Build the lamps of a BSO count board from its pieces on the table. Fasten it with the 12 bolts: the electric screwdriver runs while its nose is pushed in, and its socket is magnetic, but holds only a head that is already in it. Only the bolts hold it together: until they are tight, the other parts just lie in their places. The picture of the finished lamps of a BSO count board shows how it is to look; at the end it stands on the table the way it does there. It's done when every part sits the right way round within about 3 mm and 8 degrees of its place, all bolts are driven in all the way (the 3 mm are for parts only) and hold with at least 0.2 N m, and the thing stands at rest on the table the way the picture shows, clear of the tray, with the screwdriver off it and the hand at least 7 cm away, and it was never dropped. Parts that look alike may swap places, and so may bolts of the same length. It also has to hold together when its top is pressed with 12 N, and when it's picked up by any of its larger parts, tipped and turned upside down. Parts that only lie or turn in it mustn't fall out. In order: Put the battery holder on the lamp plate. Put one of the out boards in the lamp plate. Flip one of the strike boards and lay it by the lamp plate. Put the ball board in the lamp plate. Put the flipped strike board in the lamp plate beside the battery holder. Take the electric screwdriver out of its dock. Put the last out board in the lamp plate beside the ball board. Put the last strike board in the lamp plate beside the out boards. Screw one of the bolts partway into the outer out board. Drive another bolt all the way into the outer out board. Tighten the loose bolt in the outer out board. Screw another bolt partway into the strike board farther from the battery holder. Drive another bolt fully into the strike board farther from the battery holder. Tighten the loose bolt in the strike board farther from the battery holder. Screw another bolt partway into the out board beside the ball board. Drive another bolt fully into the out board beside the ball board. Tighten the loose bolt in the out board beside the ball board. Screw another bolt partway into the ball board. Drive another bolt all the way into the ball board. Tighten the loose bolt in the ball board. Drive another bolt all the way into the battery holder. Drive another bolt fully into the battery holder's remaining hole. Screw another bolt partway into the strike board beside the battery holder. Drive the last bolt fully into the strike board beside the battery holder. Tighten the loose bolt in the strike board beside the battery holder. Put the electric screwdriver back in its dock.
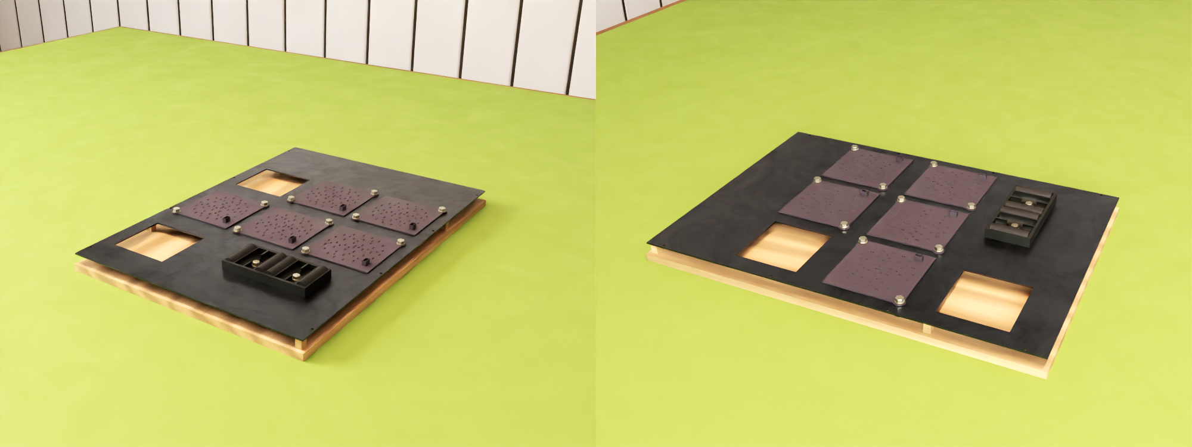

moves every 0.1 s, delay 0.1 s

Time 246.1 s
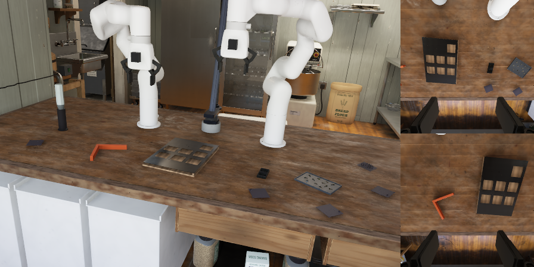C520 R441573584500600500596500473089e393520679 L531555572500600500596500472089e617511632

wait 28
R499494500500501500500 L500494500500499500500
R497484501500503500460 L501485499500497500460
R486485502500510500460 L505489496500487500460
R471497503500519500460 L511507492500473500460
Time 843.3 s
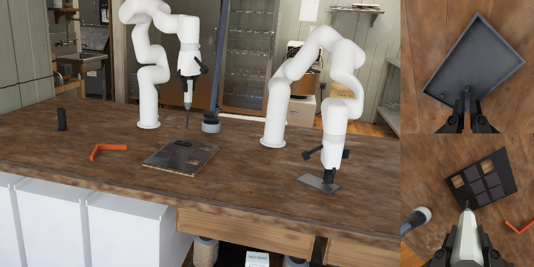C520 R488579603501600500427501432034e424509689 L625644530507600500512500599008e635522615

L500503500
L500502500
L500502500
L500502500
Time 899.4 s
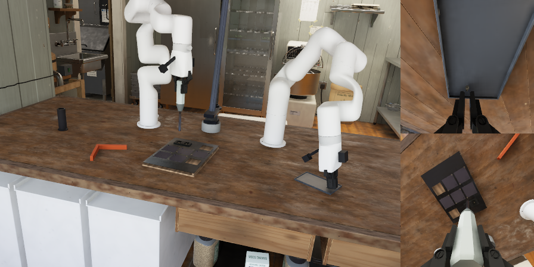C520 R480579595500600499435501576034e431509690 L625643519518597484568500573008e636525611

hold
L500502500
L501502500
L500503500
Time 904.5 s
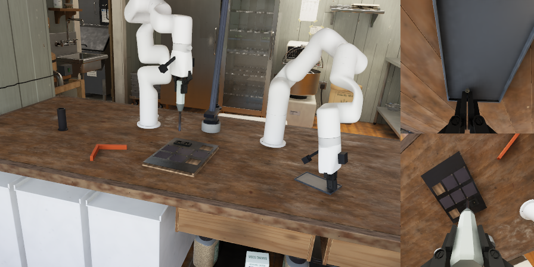C520 R480579595500600499435501576034e431509690 L625644519518597484568500574002e637525610

R482498494 L497482502
R473498491 L493471502
R470498490 L487468505
R472498491 L480462507501500501500
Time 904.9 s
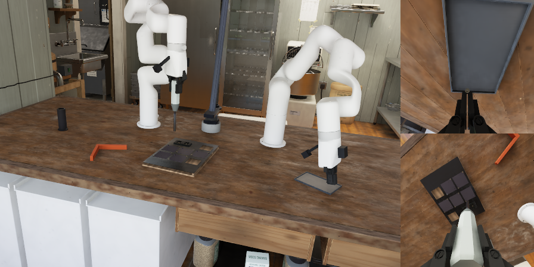C520 R472579593500600499435501576034e430509691 L623636520518597483568500574002e631519617

R476498493 L474458510
R484499495 L470457512502500501500
R490499497 L468457512502500501500
R496499498 L468457512502499502500
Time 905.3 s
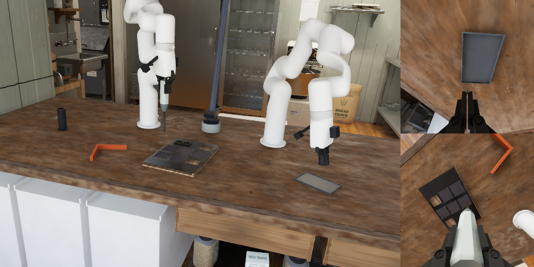C520 R463579590500600499435501576034e430509692 L611617525517597484568500574002e626515629

L467458512503499502500e511505515
L464459513503499502500
L463462515503499502500
L461465515504500503500
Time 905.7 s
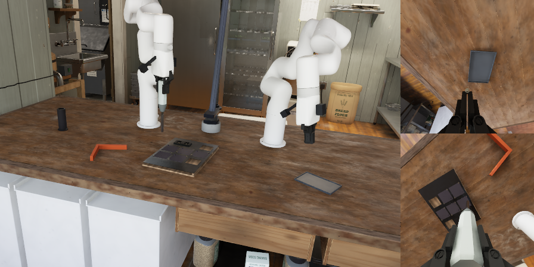C520 R462579589500600499435501576034e430509692 L596600530514598487567500574002e629516634

L459467515504500504500
L456471516505499505500e498499493
L455475517505499505500
L451480519506499506500
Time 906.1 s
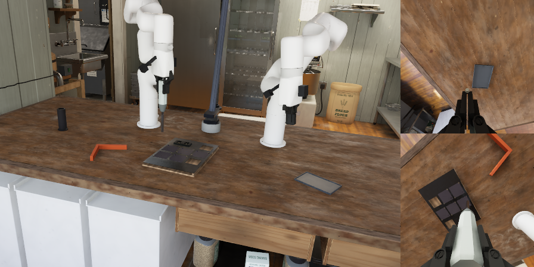C520 R462579589500600499435501576034e430509692 L578587537508599492566500575002e628516633

L448486519507500507500
R499499500 L449491520507500509500
L449494520508499510500e492497487
L449498519508499510500
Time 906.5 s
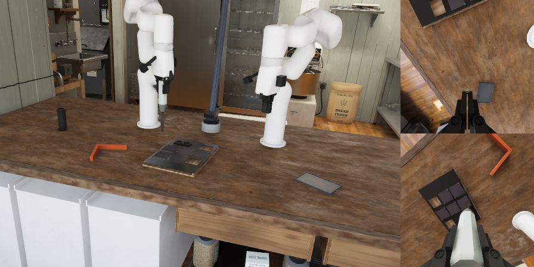C520 R462579589500600499435501576034e430509692 L556581546498600502566500575002e623514628

L448501519509499510500
L447504520510499512500
L449507520510499513500
L450511519510499513500
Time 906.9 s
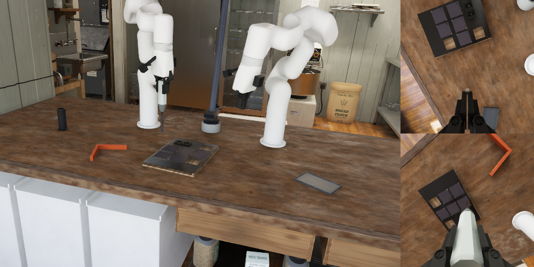C520 R462579589500600499435501576034e430509692 L534582555483597516565499576002e616512623

L450515519510499513500e485498487
L451521519510499514500
L455526517510499514500
L457531517511499514500
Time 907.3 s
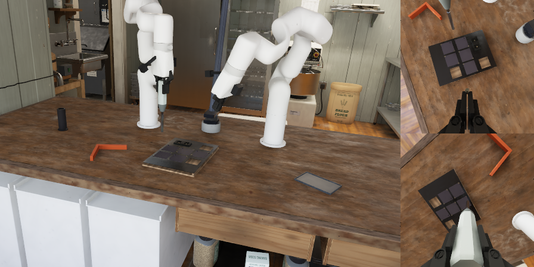C520 R462579589500600499435501576034e430509692 L512590564466589530565499576002e605510618

L460534516511498513500
L466531514508498512500e420499529
L472524509505499511500
L475523506505499510500
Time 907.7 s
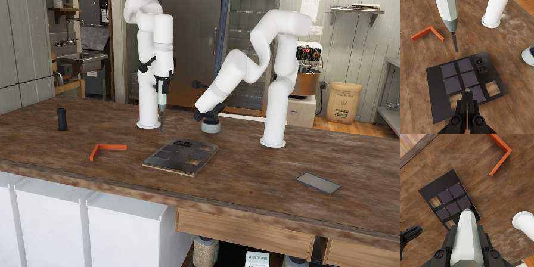C520 R462579589500600499435501576034e430509692 L496603571451577542564499577002e575510627

L473531508507499510500
L469537511509499512500
L468541512509499512500
L468543512509498512500e455532486
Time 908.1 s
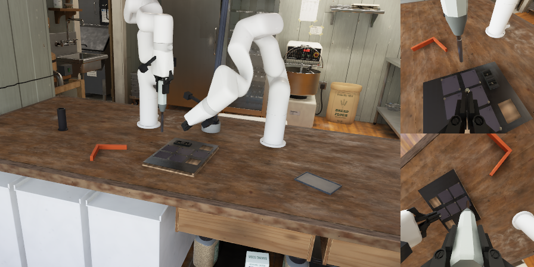C520 R462579589500600499435501576034e430509692 L484617575441564549564500577002e553520625

L471535512508498511500
L475527512506499508500
L478517511504499506500
L479512513502500504500
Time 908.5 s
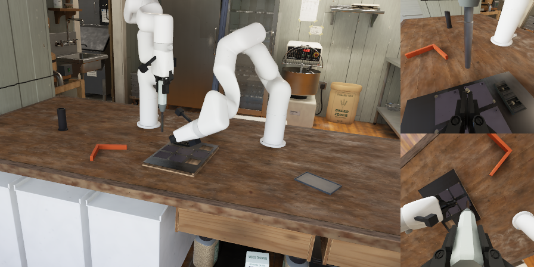C520 R462579589500600499435501576034e430509692 L472631580433549555563499578002e542531621

L485506508501499502500
L490502507
L496500503
L498499502
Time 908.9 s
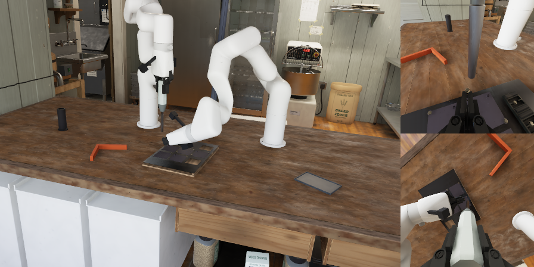C520 R462579589500600499435501576034e430509692 L466633584431547555562500578002e540532621

hold
hold
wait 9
R501500499
R501504496
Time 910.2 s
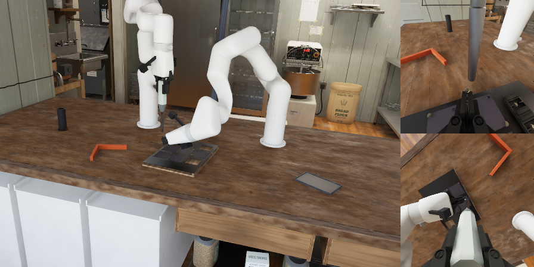C520 R462579589500600499435501576034e430509692 L466633584431547555562500578002e540532621

R502508494
R501508494
R501505496
R500502498
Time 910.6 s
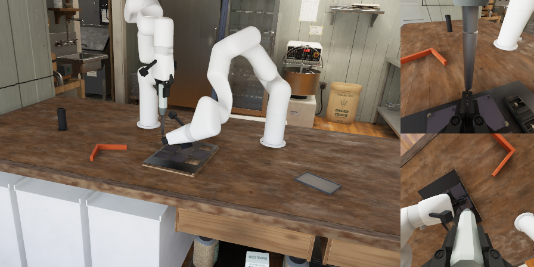C520 R462582587500600499435501576034e431509689 L466633584431547555562500578002e540532621

hold
R500500500
hold
R500500500
hold
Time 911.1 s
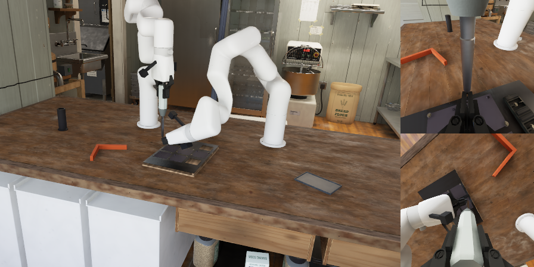C520 R462583587500600499435501576034e431509689 L466633584431547555562500578002e540532621

R500500501
L500499500
R500499501
R499499501
R498500500
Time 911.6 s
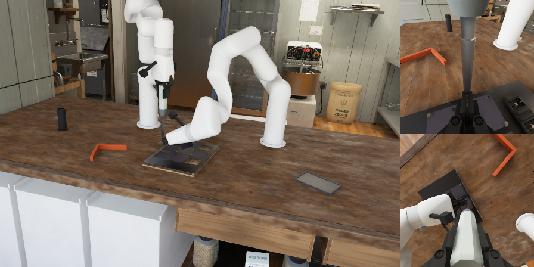C520 R462583587500600499435501576034e431509689 L466633584431547555562500578002e540532621

R499500499
R500500498
R501500499 L500499500500500501500
R502500500
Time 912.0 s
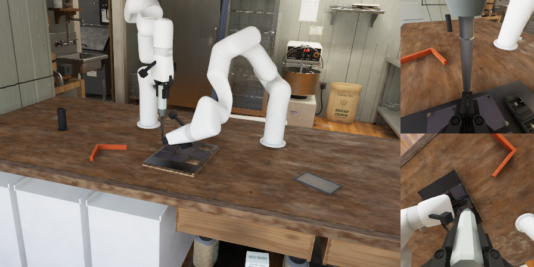C520 R462583587500600499435501576034e431509689 L466633584431547555562500578002e540532621

hold
R501500501
hold
hold
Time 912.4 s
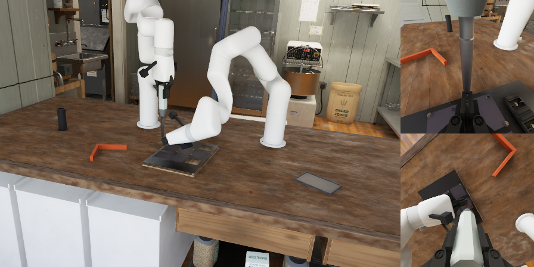C520 R463583587500600499435501576034e431509689 L466633584431547555562500578002e540532621

hold
R499501500
hold
hold
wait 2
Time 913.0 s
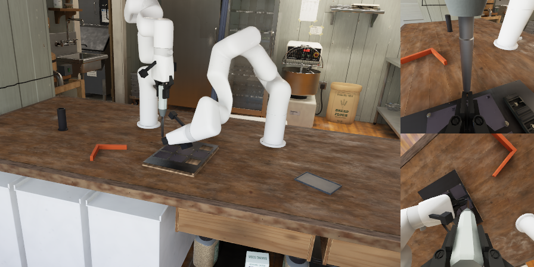C520 R462583587500600499435501576034e431509689 L466633584431547555562500578002e540532621

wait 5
R500500500
R500499500
R500498500
R501498500
hold
R501499499
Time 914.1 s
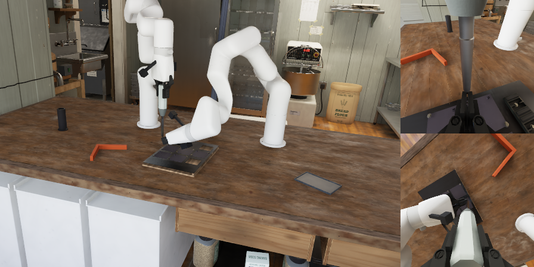C520 R462583587500600499435501576034e431509689 L466633584431546555562500578002e540532621

hold
R501500499
R501500500
hold
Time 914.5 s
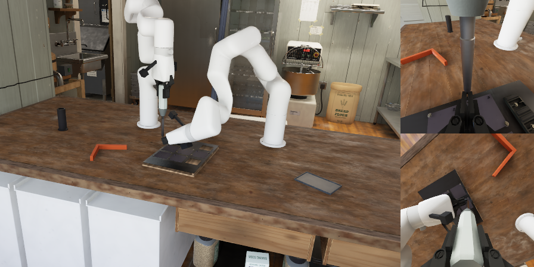C520 R463583587500600499435501576034e431509688 L466633584431547555562500578002e540532621

R500500501
R499499501
hold
R498499500
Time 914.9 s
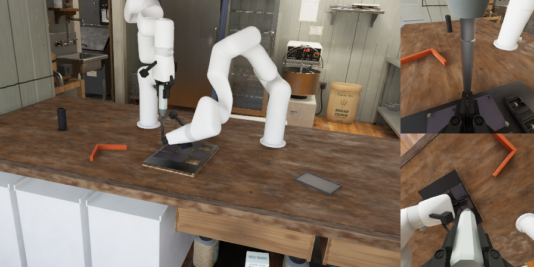C520 R463583587500600499435501576034e431509689 L466633584431546555562500578002e540532621

R499499499
hold
R501500498
R502500499
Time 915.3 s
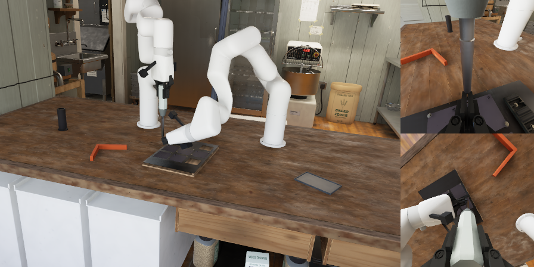C520 R462583587501600499435501576034e431509689 L466633584431546555562500578002e540532621

hold
R501499501
R500500501
hold
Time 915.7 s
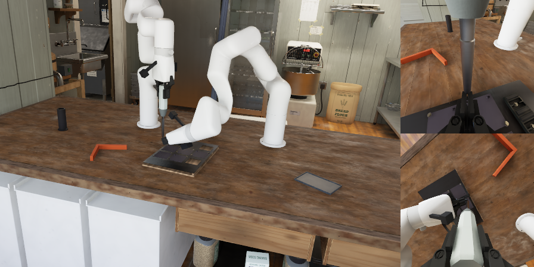C520 R463583587500600499435501576034e431509689 L466633584431547555562500578002e540532621

R499500500
hold
hold
hold
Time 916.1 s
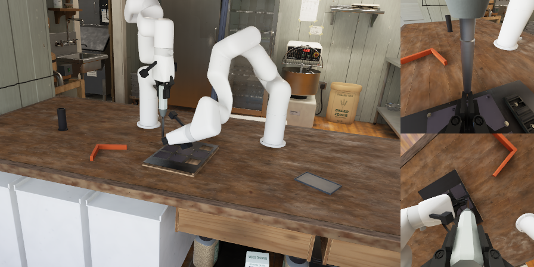C520 R463583587500600499435501576034e431509689 L466633584431547555562500578002e540532621

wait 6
R500499500500499500500
R500499500500496500500
R501499500500492500500
R501499500500487500500
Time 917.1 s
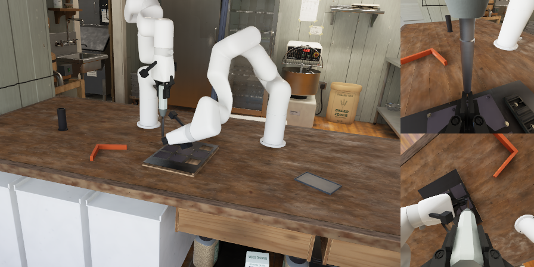C520 R463583587500600499431501573034e431509689 L466633584431547555562500578002e540532621

R500499500500483500500
R500499500500481500500
R500499500500481500500
R500500500500481500500
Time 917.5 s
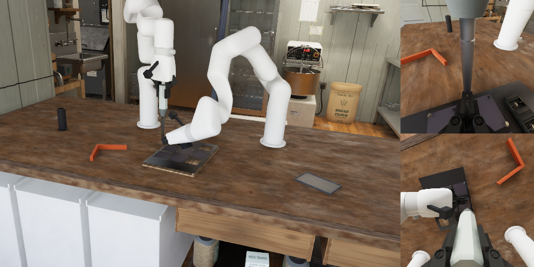C520 R463583587500600499413501550034e430509688 L466633584431546555562500578002e540532621

R500500500500481500500
R500500500500481500500
R500500500500481500500
R500499500500481500500
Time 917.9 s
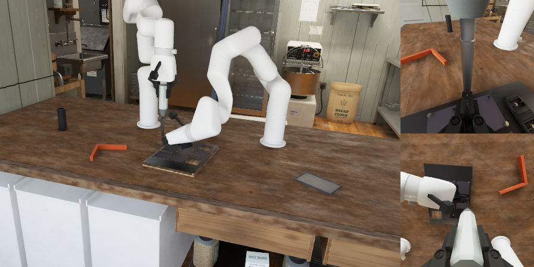C520 R463583586501600499403501523034e429509688 L466633584431547555562500578002e540532621

R500499500500481500500
R500499500500481500500
R500500500500482500500
R501499500500483500500
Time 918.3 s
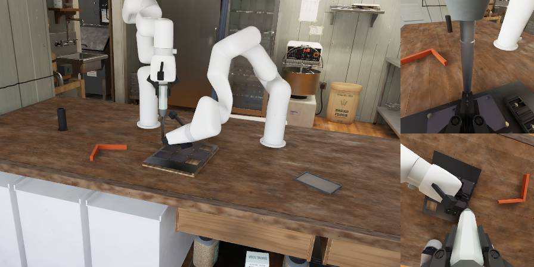C520 R463583587501600499400501494034e429509688 L466633584431546555562500578002e540532621

R500499499500484499500
R500499499500487499500e495500498
R501500500500489500500
R500500500500494500500
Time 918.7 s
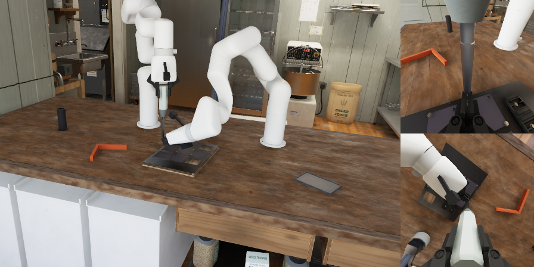C520 R463583586501600500404501473034e427509687 L466633584431546555562500578001e540532621

R500500500500498499500
hold
hold
hold
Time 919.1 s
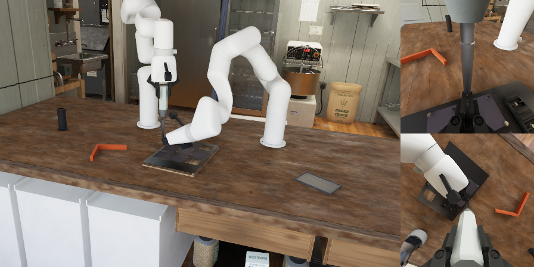C520 R463583586501600500404501472034e427509687 L466633584431547555562500578002e540532621

R500499500
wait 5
L500500500500500500514
L500500500500500500506
hold
hold
L500501500
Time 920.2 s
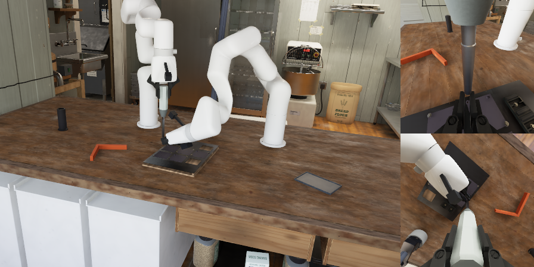C520 R463584586502600500404501472034e427509687 L466633584431546555562500578012e540532621

hold
hold
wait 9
L501500499
L508501495e499502500
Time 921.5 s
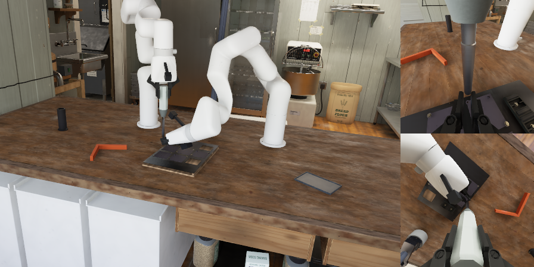C520 R463584586502600500404501472034e427509687 L466633584431547555562500578012e540532621

L516502492
L525503498499500499500
R500500500 L530503508499500498500
R499506501 L537503519498500497500
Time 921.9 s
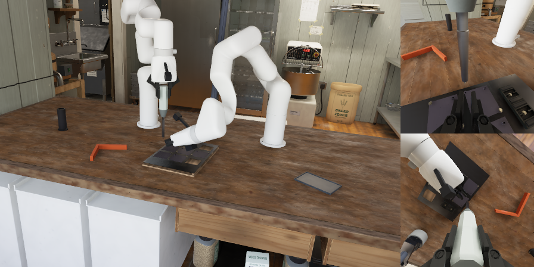C520 R463584586502600500404502472034e427509687 L474634583431548555562500578012e543529622

R499513502500499501500 L540504525497500497500e521479514
R498516502 L537504526497501497500
R498515501500500500500 L531505522498501497500
R498513500 L522505514499500497500
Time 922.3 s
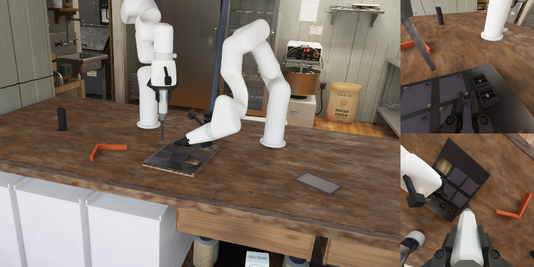C520 R462589587501600500404501471034e427509687 L490636593433552553562501578012e552521626

R499511501 L515507511
R500507501 L507506505
R500505500 L503507502
hold
